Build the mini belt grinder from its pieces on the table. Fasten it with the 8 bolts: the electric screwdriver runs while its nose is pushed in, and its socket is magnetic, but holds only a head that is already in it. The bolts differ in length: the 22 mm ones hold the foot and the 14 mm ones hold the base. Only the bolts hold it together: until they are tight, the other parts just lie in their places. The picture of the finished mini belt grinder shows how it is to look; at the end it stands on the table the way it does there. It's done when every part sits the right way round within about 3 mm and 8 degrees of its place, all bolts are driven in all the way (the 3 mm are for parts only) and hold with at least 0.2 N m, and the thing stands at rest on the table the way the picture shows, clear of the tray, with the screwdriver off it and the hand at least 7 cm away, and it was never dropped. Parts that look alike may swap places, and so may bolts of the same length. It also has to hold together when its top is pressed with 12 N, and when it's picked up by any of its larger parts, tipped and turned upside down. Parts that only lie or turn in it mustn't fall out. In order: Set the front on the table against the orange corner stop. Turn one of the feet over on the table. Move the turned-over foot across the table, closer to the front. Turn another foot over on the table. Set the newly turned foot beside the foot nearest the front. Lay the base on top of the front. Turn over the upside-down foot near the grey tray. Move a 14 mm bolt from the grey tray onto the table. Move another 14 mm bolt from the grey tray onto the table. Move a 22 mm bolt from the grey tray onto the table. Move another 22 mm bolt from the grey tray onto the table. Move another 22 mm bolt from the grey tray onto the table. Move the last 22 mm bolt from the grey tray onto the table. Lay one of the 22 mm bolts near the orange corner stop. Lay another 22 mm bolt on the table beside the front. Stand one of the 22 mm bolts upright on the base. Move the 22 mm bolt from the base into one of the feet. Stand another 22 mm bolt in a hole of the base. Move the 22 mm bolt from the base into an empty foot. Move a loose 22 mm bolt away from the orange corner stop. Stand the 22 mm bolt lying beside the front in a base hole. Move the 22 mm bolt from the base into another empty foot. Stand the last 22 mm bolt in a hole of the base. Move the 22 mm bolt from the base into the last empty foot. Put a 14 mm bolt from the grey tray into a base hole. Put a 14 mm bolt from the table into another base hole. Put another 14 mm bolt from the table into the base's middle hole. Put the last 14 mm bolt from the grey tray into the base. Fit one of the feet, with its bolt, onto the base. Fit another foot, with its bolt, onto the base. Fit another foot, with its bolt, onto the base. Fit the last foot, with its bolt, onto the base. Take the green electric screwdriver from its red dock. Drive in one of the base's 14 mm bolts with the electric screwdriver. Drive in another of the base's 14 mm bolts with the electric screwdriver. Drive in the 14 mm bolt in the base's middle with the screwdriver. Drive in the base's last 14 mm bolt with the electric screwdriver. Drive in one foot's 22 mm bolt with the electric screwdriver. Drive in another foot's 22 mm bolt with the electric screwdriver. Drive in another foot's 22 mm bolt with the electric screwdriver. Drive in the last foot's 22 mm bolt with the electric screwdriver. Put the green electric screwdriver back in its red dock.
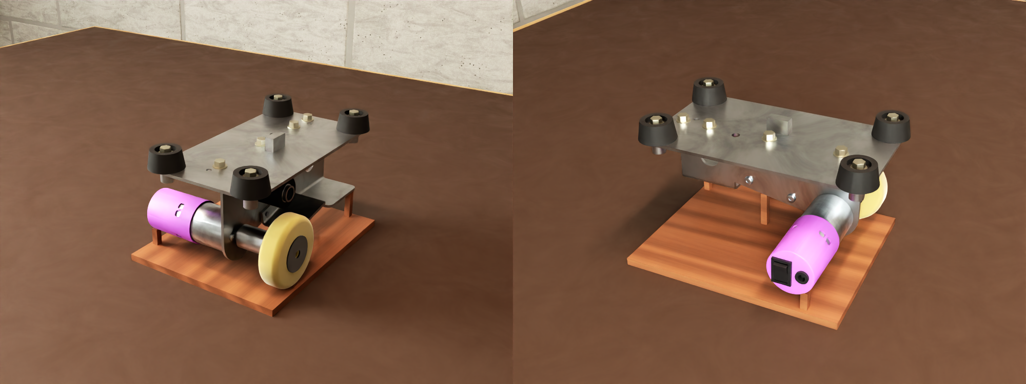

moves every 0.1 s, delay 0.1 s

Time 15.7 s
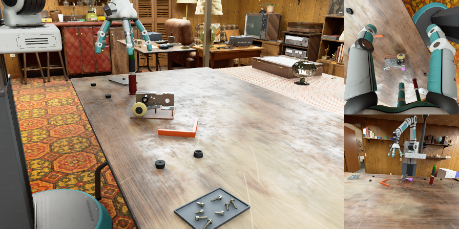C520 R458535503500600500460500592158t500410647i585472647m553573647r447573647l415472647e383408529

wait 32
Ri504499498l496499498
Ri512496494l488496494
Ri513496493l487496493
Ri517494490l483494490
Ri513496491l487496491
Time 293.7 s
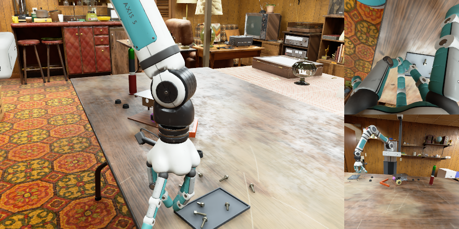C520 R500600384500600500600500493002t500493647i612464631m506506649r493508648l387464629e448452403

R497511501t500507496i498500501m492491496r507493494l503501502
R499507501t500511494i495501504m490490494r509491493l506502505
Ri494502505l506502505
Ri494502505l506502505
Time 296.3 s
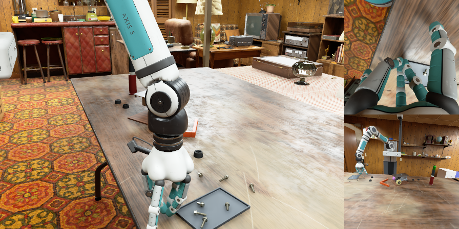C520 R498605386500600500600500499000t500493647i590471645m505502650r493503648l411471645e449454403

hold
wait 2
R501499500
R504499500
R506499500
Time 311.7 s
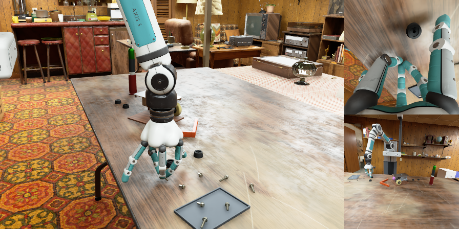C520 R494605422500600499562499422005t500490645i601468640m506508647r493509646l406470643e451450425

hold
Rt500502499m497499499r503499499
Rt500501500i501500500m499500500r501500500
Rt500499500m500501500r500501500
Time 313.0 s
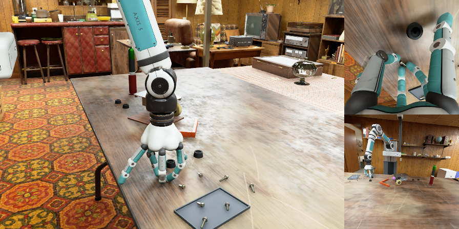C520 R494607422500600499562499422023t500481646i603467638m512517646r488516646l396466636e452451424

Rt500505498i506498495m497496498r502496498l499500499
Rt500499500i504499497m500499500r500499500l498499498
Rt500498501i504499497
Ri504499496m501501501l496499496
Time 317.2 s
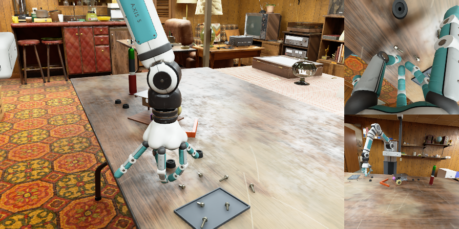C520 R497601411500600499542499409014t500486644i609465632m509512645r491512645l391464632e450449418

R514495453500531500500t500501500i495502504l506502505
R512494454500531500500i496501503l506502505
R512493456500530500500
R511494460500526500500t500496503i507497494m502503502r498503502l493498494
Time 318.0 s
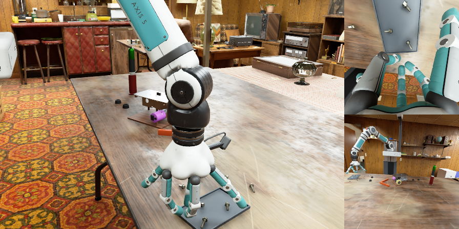C520 R508598378499600500467500406016t500484647i608465634m509513646r491513646l395466636e449455400

R500498498500501500500
Rl496499496
R499499501l497499497
Rl497499497
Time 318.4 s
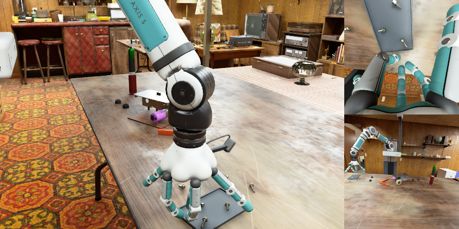C520 R508597375500600500461500408017t500483647i612463630m510513646r490513646l390464632e448456399

hold
Rl496499496
Rl497499497
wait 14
R503500502
R508503505
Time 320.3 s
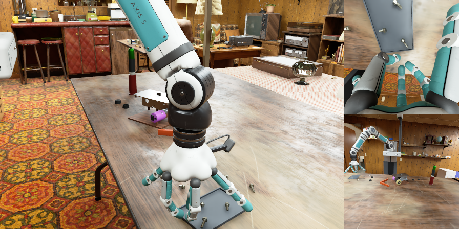C520 R508597375500600500461500408017t500483647i612463630m510513646r490513646l389464631e448456399

R514507509
R520510512
R518512510
R511513506
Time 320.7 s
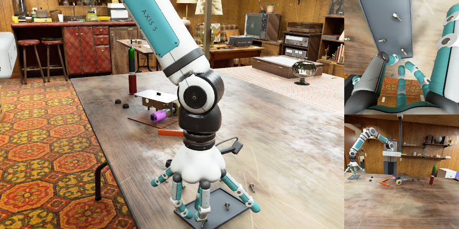C520 R515600378500600500461500408017t500483647i612463630m510513646r490513646l389464631e452461401

R505511503
R501508502
R499504501
hold
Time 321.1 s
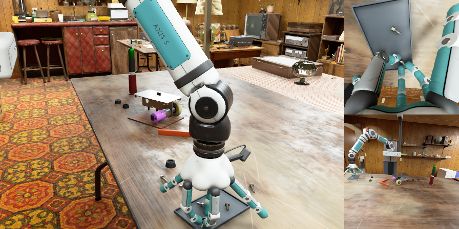C520 R518606380500600500461500408017t500483647i612463630m510513646r490513646l389464631e454466402

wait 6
R499500500
Rt500502499m499499500r501499500l499499499
Rt500505500m497496500r503496500
hold
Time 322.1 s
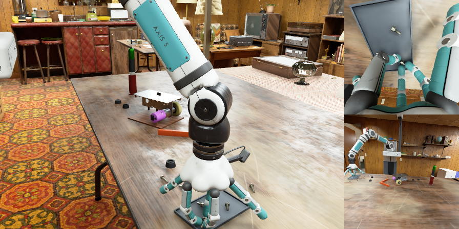C520 R518606380500600500461500408017t500483647i612463630m510513646r490513646l389464631e454466401

Rt500504500m497496500r503496500l499500499
R499500501t500501500m500499500r501500500
Rt500504498i499501501m498498498r502498498l501500500
Rt500506496i496502504m497497497r503497497l503501503
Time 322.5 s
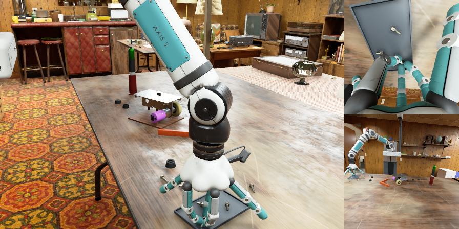C520 R518606380500600500461500408010t500487647i612463630m508510647r492510647l388463630e454466401

Ri494502505r503496497l505502504
Ri494502505m497497498l505502504
Rt500504498i494502505l504502503
Ri494502505r503498499l506502504
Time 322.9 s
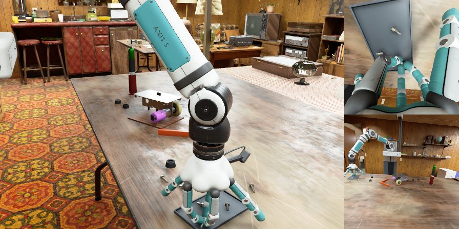C520 R518606380500600500461500408006t500489645i607465634m507509646r493509645l394466635e454467402

Ri494502505l506502504
R499497500i497501502m497498499l506502504
R498491500l506502504
R497484503500499500500r504499498
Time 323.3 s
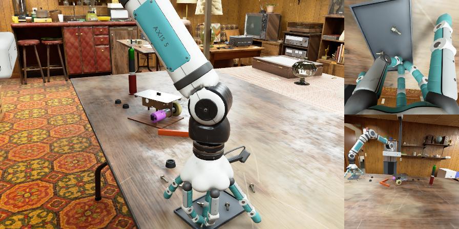C520 R518606380500600500461500408006t500489646i601467639m507509646r493508646l401468640e454466402

R496476513500496500500i503499498m497498498r503498498
R494473525500492500500
R491479537500489500500m496498498l501500500
R488488546500487500500r503498498
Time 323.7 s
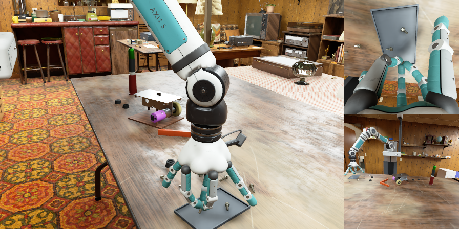C520 R517599384500600500465500406005t500490645i599468641m507509646r493509646l405469642e452458405

R488495549500486500500l501500500
R488499550500485500500t500502499
R488500551500486500500r504498498
R489500551500486500500l501500500
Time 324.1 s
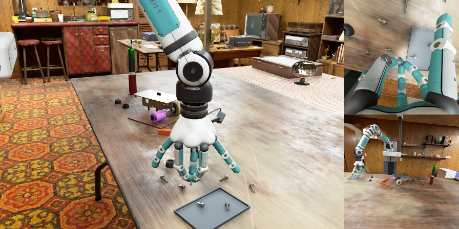C520 R512595403500600500484500401005t500491645i602467639m506509646r493509646l406469643e451451416

R488500552501486501500
R487500553501486500500
R485499553501486500500
R485500551500486500500
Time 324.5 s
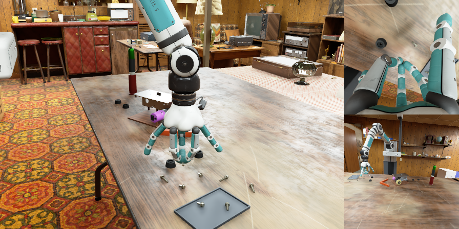C520 R506595428500600499508499400005t500491645i602467639m506509646r494509646l407470643e450447428

R486502550500485500500m496498498
R487506547501485500500
R488514540501487500500
R491521530501490500500
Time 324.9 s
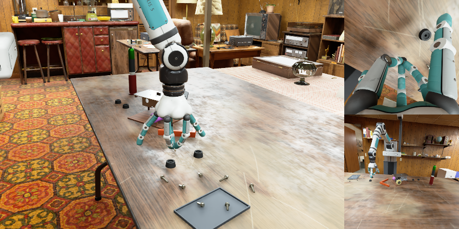C520 R501596447500600499527499404005t500491645i602467639m506509646r494509646l407470643e448446441

R494522517501493500500
R497518507
R498511501500499500500
R500506499
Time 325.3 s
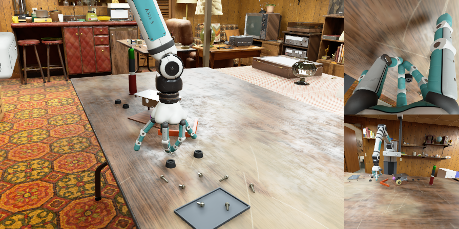C520 R497605459500600500540500408005t500491645i602467639m506509646r494509646l407470643e450453447

hold
Rt500501500m497499499r503499499
Rt500501500m499500500r501500500
Rt500499500m501501500r500501500
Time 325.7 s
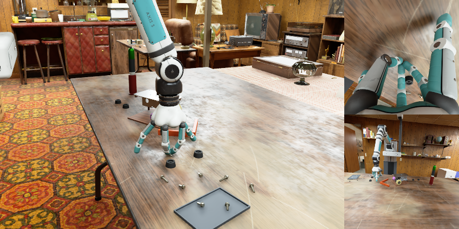C520 R497607459500600499540499408004t500490645i602467639m506508645r493508645l407470643e451454447

Rr500501500
Rt500499499m501502500r499502500
Rt500499499m501502500
Rt500496500m503504501r498505501
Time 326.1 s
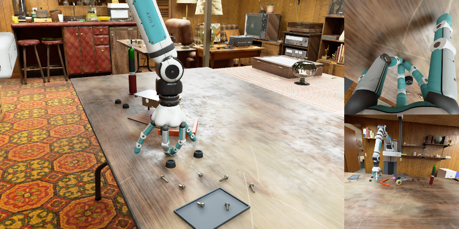C520 R497607459500600499540499408006t500489645i602467639m507509645r493508645l407470643e451454447

Rt500494501i504498496m504506501r496507501l492497495
Rt500494501i505498496m504506501r496508501l489497493
Rt500496501m502503501r497505501l485495490
R499499499t500497501m502502501r499501501l488496492
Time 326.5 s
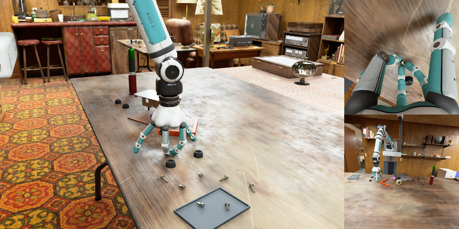C520 R498607459500600499540500408018t500484645i603466638m510514646r489514646l401468639e451454447

Ri507498494m501502501l491497494
Ri507498494m501502501l495499496
R499500499i504499496m500501500
Ri503499497
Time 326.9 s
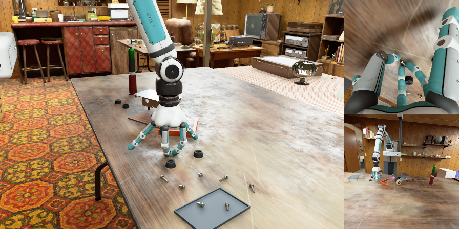C520 R497607459500600499540500408022t500481646i610464632m511515646r489516647l389464631e451454447

Rl498499498
Ri504499496r500499500
Rt500499501
Rm500499500
hold
Rr500501500
Rt500498501
hold
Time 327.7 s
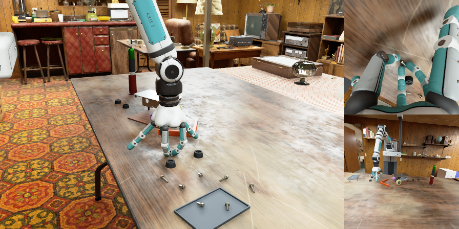C520 R497607459500600500540500408021t500482647i610464631m511515646r489515646l387463629e451454447

hold
hold
hold
hold
hold
Rt500497501
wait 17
R499499500
R499496500
R499491500
R500486500t500501500
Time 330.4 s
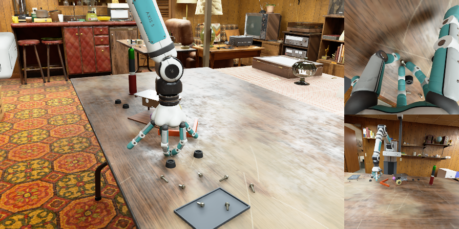C520 R497606459500600500540500408023t500479647i610464631m511515646r489516646l387463629e451454447

R500484500t500502499
R499486499
R499489499
R500494499
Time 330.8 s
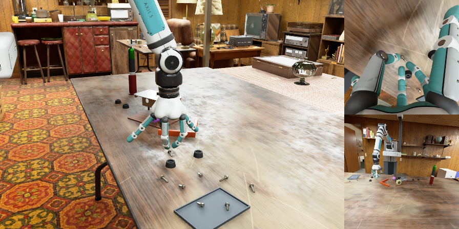C520 R497600459500600500540500408022t500481647i610464631m511515646r489516646l387463629e448449447

R500497499
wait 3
Rt500498501m501502501r499501501
Rt500484505m509513505r491513505
Rt500460507m524533507r476533507
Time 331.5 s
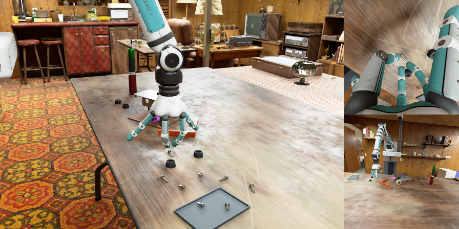C520 R497599459500600500540500408024t500480647i610464631m512516647r488516647l387463629e448448446

Rt500444503m532544504r467545503
Rt500447495i502499498m531543497r467545495
Rt500466493m522530493
Ri504499497
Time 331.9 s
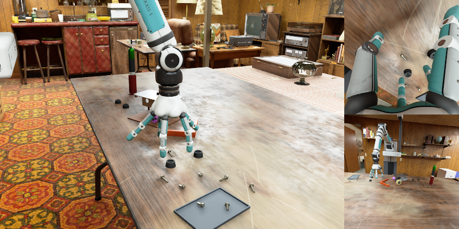C520 R497599459500600500540500408141t500419650i610464632m545562652r454563651l387463629e448448446

Rt500495498i503499497m505507496
Ri502499498
hold
hold
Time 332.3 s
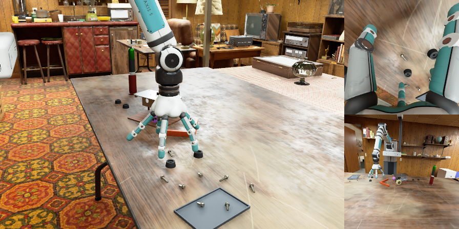C520 R497599459500600500540500408158t500410647i613463629m552572647r448572647l387463629e448448446

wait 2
Rt500501500m499499500r500499500
R503499495500499500500t500505500m497496500r502497500
R508499489500497500500t500508500m495494500r505494500
R515500481500495500500t500510500m494492500r506492500
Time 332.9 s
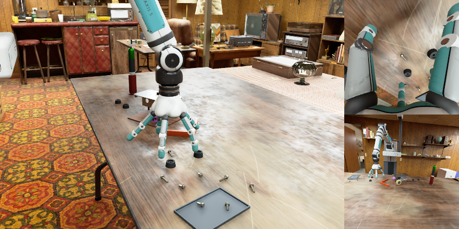C520 R498599458500600499541499409158t500412647i613463629m551571647r448571647l387463629e448448446

R520500474500493500500t500510500m494492500r506492500
R523499471501492500500t500508500m494491500r506492500
R523499471500492500500t500506500m494491500r506491500
R524499471500492500500t500505500m494491500r506491500
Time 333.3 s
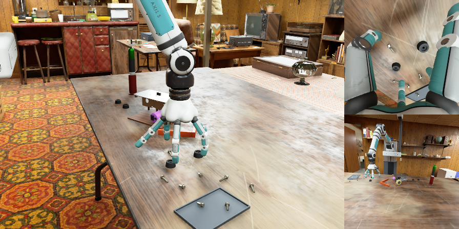C520 R506599448500600500549500413135t500424647i613463629m544561647r456561647l387463629e451451440

R524500471500492500500t500506500m493491500r506491500
R524500470500492499500t500507500m493491500r506492500
R523500471500492499500t500508500m493491500r507491500
R522500471500492500500t500508500m493491500r507491500
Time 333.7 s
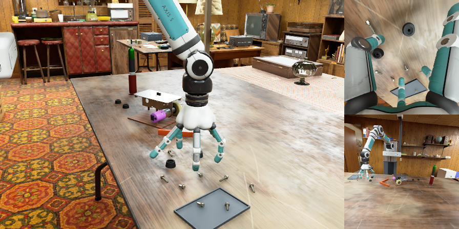C520 R517600436500600500560500420113t500432647i613463629m536550647r463551647l387463629e454456433

R521500472499492500500t500508500m493490500r507491500
R521499472499492499500t500508500m493490499r507491500
R521498472500492499500t500508500m493490495r507491497
R522499473500492500500t500509500m493490491r507490493
